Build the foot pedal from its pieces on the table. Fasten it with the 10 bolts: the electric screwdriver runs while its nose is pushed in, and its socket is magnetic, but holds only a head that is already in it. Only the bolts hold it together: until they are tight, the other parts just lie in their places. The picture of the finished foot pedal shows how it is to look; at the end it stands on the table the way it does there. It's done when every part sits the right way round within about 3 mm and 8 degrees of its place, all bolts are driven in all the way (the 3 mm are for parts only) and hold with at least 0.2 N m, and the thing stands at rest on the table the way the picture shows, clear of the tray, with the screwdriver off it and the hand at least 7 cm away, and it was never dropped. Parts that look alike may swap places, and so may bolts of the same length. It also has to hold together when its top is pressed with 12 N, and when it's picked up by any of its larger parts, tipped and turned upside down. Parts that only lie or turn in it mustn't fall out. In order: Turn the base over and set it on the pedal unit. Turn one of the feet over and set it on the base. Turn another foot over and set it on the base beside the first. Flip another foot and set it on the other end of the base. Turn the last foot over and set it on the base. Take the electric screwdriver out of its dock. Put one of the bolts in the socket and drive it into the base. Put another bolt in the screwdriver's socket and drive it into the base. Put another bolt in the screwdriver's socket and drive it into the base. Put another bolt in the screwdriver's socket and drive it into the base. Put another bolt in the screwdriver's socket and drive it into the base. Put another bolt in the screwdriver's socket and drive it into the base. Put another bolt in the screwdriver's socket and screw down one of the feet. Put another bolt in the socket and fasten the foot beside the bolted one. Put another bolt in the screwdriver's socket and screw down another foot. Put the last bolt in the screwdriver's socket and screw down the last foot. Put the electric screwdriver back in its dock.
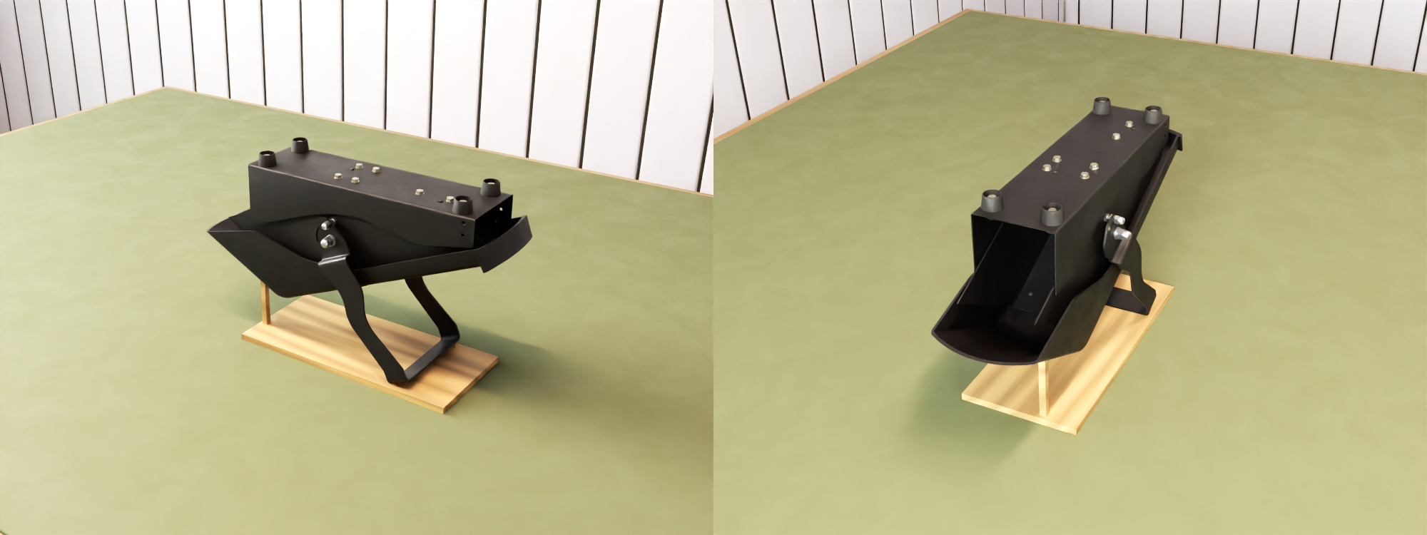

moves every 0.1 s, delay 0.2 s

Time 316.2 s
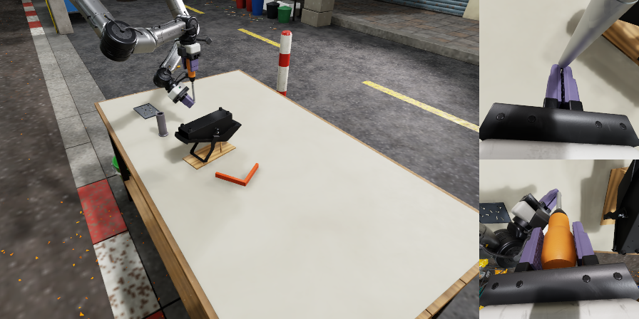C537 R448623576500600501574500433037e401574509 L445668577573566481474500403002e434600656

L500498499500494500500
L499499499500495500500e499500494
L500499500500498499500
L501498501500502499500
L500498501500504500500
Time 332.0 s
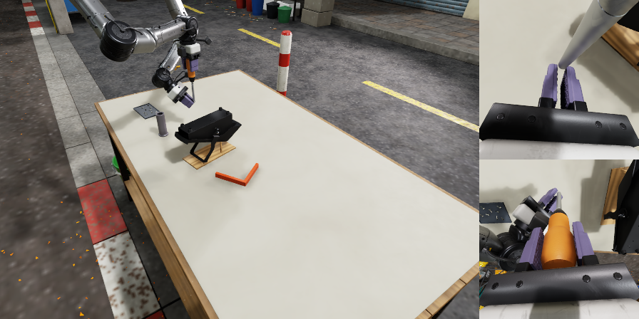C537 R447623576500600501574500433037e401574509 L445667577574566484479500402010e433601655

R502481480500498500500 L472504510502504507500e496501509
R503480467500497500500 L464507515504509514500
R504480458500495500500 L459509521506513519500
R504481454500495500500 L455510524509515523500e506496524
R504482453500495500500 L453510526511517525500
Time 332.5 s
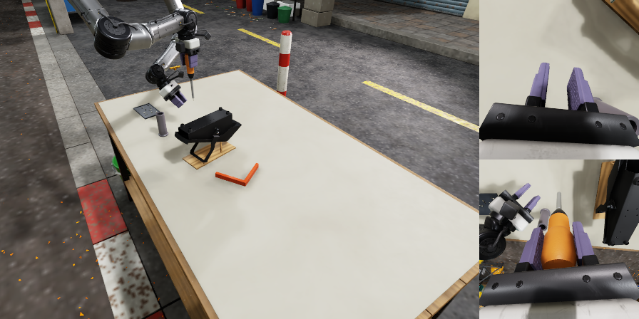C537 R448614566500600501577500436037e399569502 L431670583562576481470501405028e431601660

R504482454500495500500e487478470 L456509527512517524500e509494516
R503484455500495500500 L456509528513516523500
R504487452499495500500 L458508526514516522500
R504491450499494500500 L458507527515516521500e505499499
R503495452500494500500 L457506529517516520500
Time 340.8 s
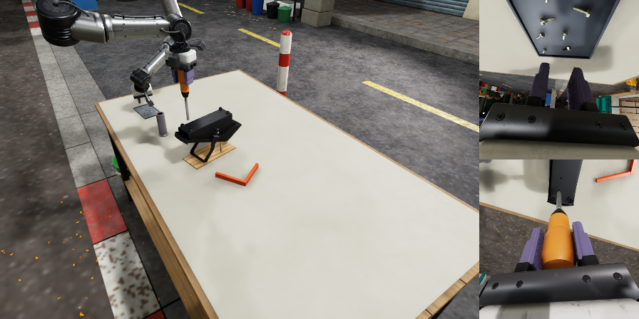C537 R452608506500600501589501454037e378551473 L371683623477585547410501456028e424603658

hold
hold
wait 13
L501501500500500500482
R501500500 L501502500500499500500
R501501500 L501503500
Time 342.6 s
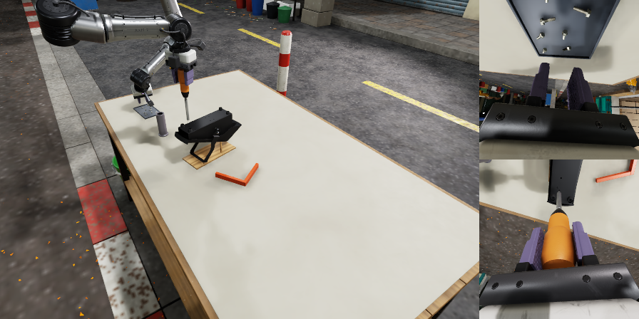C537 R452608506500600501589501454037e378551473 L371683623477585547410501456028e424603658

R500503499 L500507500500498500500
R500505498 L499511499500497500500
R500505498 L499513499500496500500e497502495
R500504500 L500513499500496500500
R500502500 L501512498500497500500
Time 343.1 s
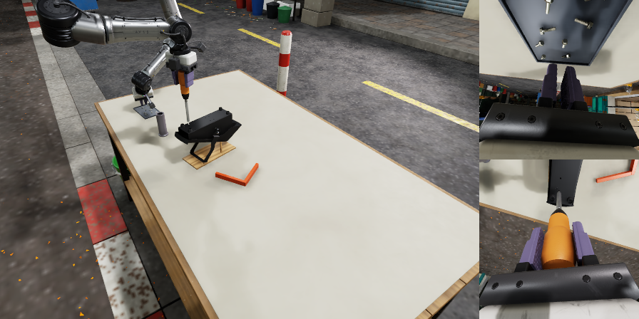C537 R452610505500600501589501454037e378551473 L371688623475585546412501452010e422604657

R500502500 L500510499500498500500
L500508500
R501501500 L500506500
R501501500 L500504500
L500502500500500500490
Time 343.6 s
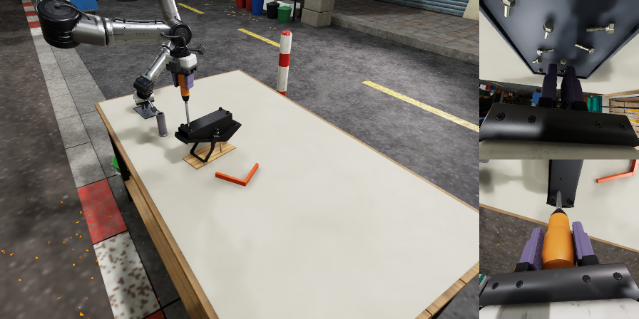C537 R452612505500600501589501454037e378552474 L371693623474585546414501449010e421605656

hold
hold
hold
L500500500
hold
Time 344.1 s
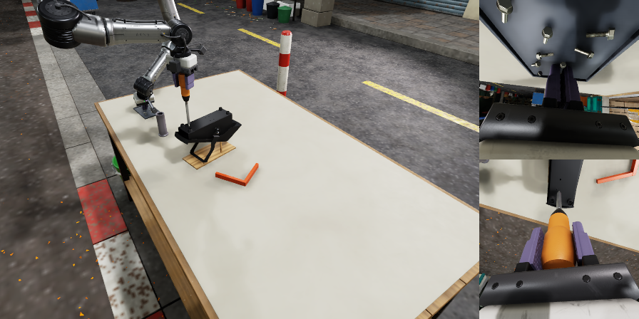C537 R452612505500600501589501454037e378552474 L371693623474585546414501449002e420605655

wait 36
L500499500
L500496500
L500491500
R499500500 L501486500499499500500
L506484496497497498500
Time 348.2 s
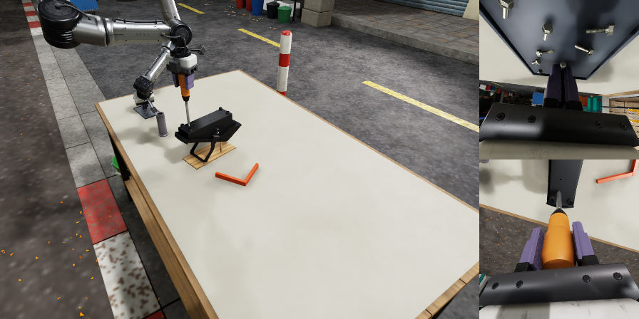C537 R452612505500600501589501454037e378552474 L371692623474585546414501449002e421605656

R499500499 L516485491492495494500
L527489484487492489500
L536493480482488486500
R500499500 L539495478480487484500e517492520
L541496478481487483500
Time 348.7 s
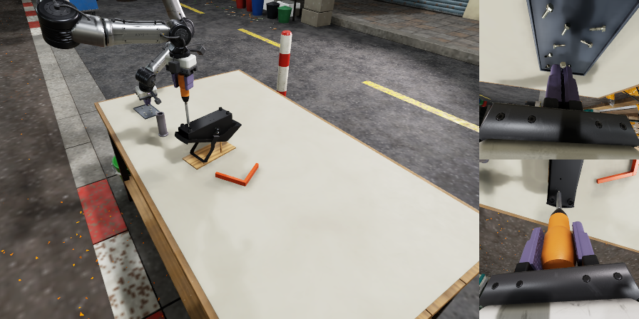C537 R452612505500600501589501454037e377552474 L381685616482595526421502438002e429602665

L541495477482487482500
R501499500 L543494478482486480500
L543494479483486479500e501498510
L543493479485487479500
L542492478486487478500
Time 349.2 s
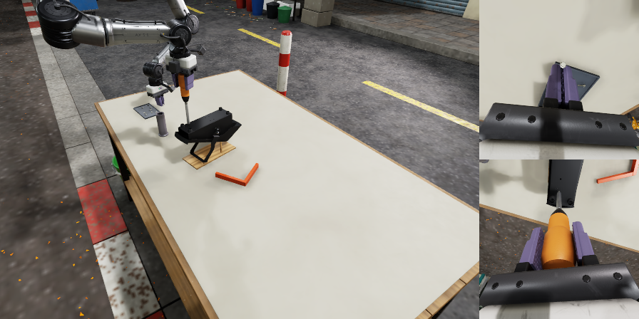C537 R452612505500600501589501454037e378552474 L403682604513599492440501420002e433599672

L543492479486487477500e493503496
L544492480487486475500
L546491481489486474500e492505485
L543491482491486475500
L540491483492487476500
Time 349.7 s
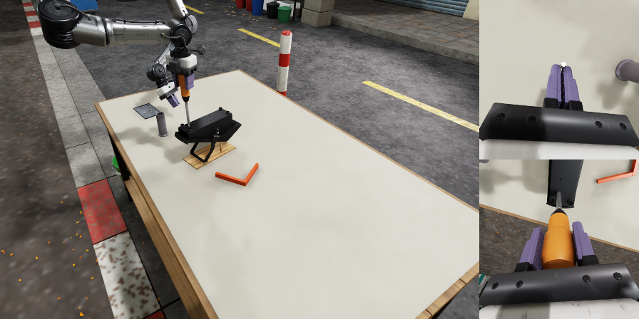C537 R452612505500600501589501454037e378552474 L425678594552583478460501408002e430600671

L532492486494490481500e495504478
L521494490496493487500
L512497495498496492500
L504499498
hold
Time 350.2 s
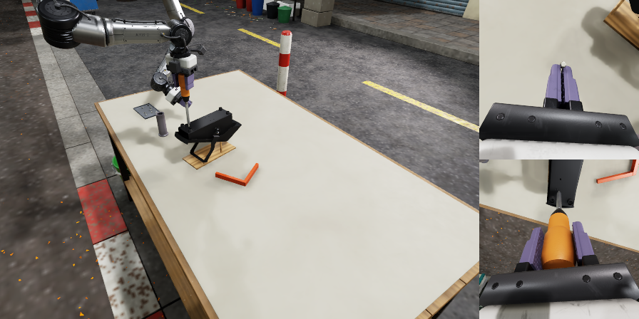C537 R452612505500600501589501454037e378552474 L442674586580557481478499403002e427603660

hold
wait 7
R500500500
hold
R500500500
R501500500
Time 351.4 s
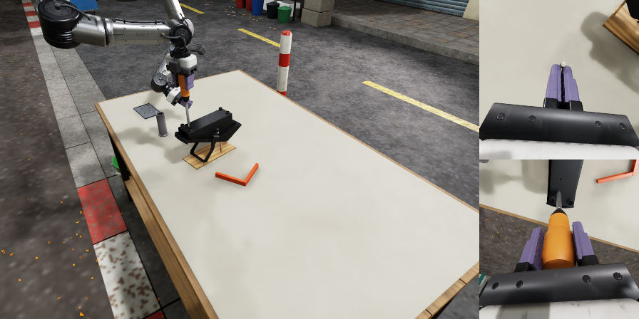C537 R452612505500600501589501454037e378552474 L442674586580557482478500402002e427603660

hold
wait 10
R500500500
R500501500
R500502500
R500502500
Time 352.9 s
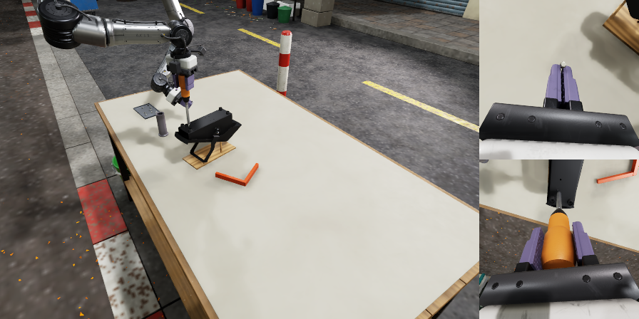C537 R452613505500600501589501454037e378553474 L442674586580557482478500402002e427603660

R500503500
R500503500
R500503500
R500504500
R500504500
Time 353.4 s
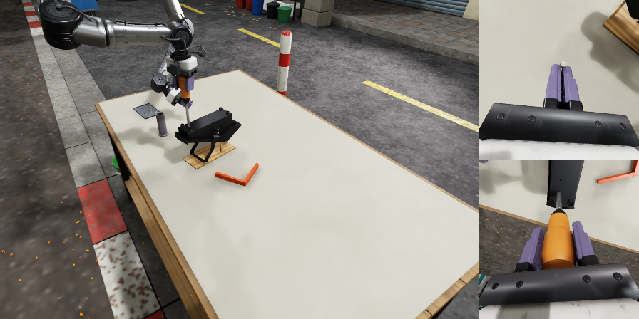C537 R452614505499600501589501454037e378553474 L442674586580557482478500402002e427603660

R500504500
L500500500
hold
hold
hold
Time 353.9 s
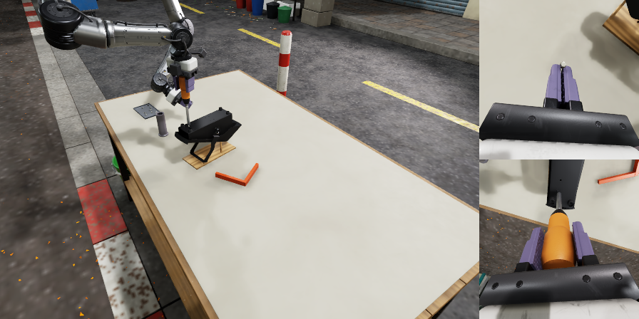C537 R452614505499600501589501454037e378553475 L442674586580557482478500402002e427603660

hold
R499504500
hold
R500504501
hold
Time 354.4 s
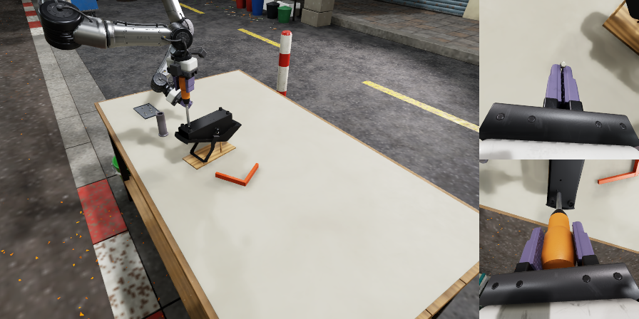C537 R452614505499600501589501454037e378553475 L442674586580557482478500402002e427603660

hold
hold
R499503500
hold
hold
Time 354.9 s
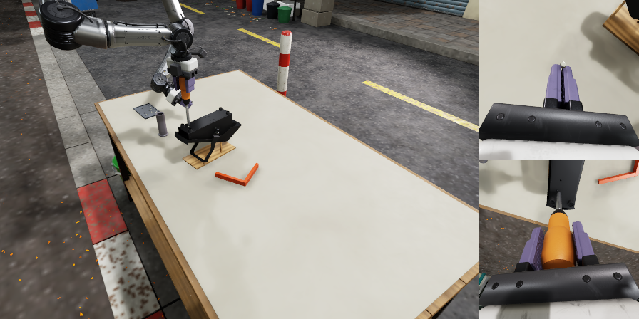C537 R452615505499600501589501454037e378553475 L442674586580557482478500402002e427603660

R500504500
hold
hold
R499504501
hold
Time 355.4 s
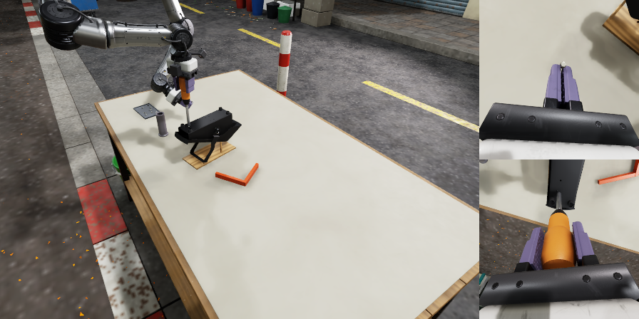C537 R452615505499600501589501454037e378554475 L442674586580557482478500402002e427603660

hold
R500504500
R499504500
R499504500
hold
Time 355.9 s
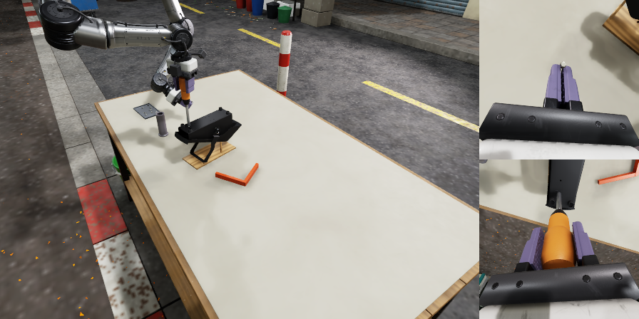C537 R452615505499600501589501454037e378554475 L442674586580557482478500402002e427603660

hold
R499504501
hold
hold
hold
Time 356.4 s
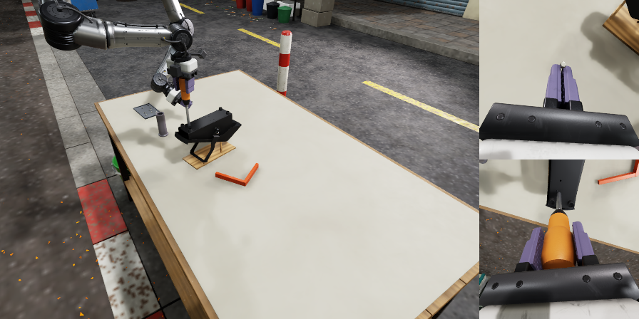C537 R452615505499600501589501454037e378554475 L442674586580557482478500402002e427603660

hold
hold
hold
hold
hold
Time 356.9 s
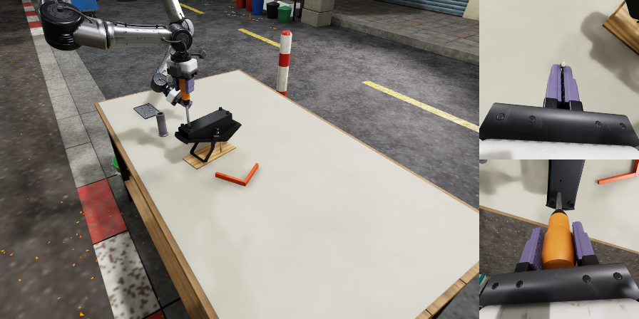C537 R452615505499600501589501454037e378554475 L442674586580557482478500402002e427603660

hold
hold
hold
hold
hold
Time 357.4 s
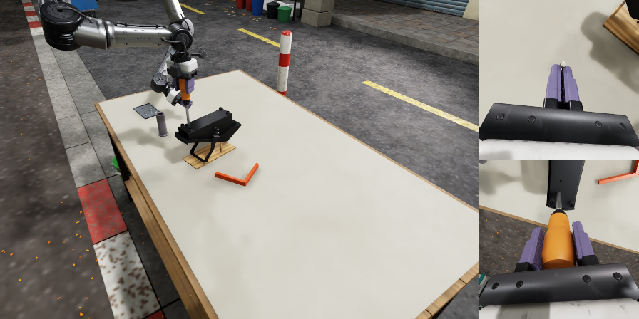C537 R452615505499600501589501455037e378554475 L442674586580557482478500402002e427603660

R500503500
R500502500
R500500500
R500499500
R500499500
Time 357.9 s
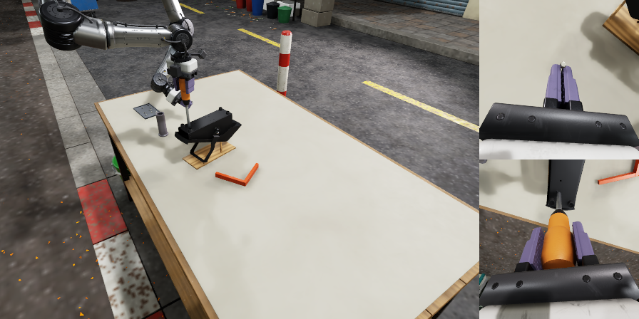C537 R452615505499600501589501454037e378554475 L442674586580557482478500402002e427603660

hold
hold
hold
hold
hold
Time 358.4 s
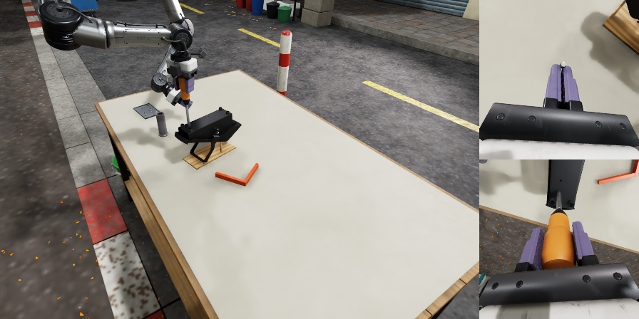C537 R452615505499600501589501454037e378554475 L442674586580557482478500402002e427603660

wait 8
R500499500
R500498501
R500496501
R500493501
R501486501
R500483505
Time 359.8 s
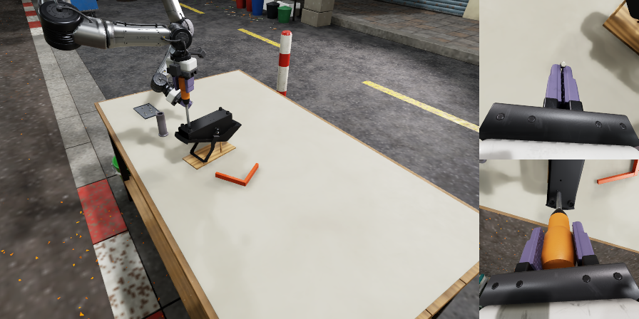C537 R452614505500600500589500454037e378554475 L442674586580557482478500402002e427603660

R499485515
R498489528500499500500e509498503
R497493541500498500500
R497497549
R496500551500499500500
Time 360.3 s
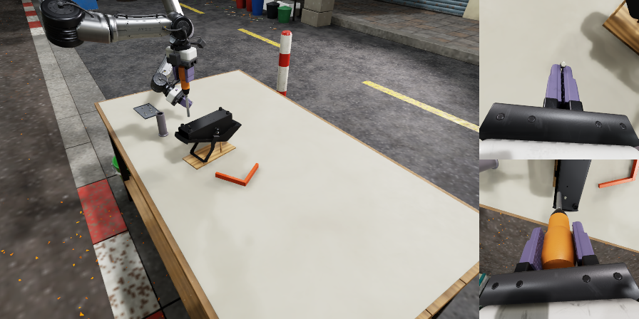C537 R451608514500600500589500455037e380552474 L442674586580557482478500402002e427603660

R496501549500498500500
R495505549
R496510549501498500500
R496514548
R496515546500499500500
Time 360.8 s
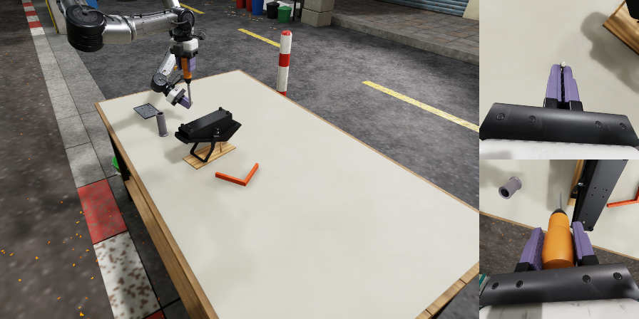C537 R449609541500600500590500457037e389558483 L442674586580557482478500402002e427603660

R496517547500498500500
R496518548
R497518545
R498516539500499500500e513511528
R498511527
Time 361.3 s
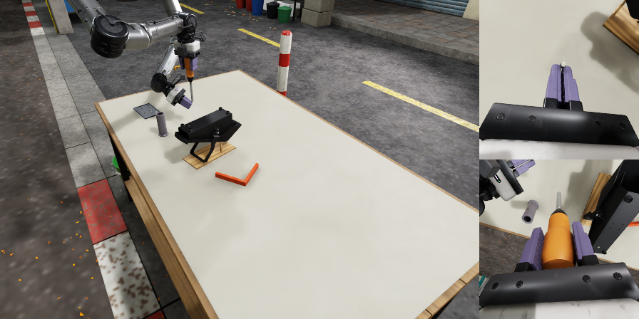C537 R448618566500600501592500460037e399567499 L442674586580557482478500402002e427603660

R499505516500499500500
R499501507
hold
hold
hold
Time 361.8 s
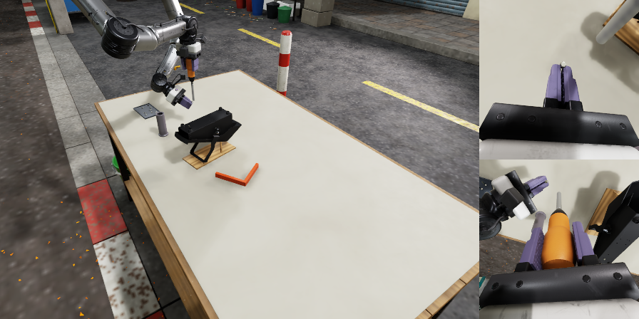C537 R447623577500600500592500461037e403571508 L442674586580557482478500402002e427603660

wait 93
R500500500500498500500 L501500498
R500500500500495500500 L502501496500500501500
R501499500500490500500 L504501492501500503500
R501498500500485500500 L505501488501500505500
R501498500500483500500 L506501484501500506500
R500498500500483500500 L505501484501500506500
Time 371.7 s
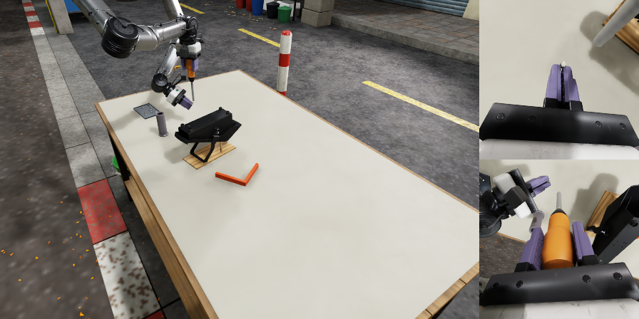C537 R447623577500600500595500468037e403571508 L443674584579558482478500402002e427603659

R500499500500487500500 L504500488501500505500
R500499500501492500500 L503500493
hold
R499499500500499500500
hold
